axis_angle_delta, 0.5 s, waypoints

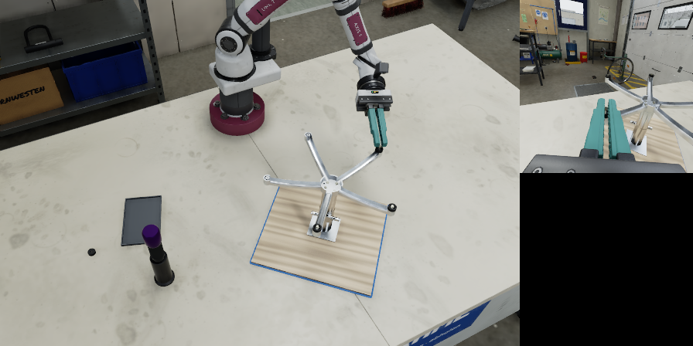R 448 174 223, 89 -41 -21, -41 -91 0, 5. Camera 1041 -421 1014, -59 28 -75, 43 90 0

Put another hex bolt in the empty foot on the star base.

position: 0.1 -0.2 -0.2; gripper: 0.0
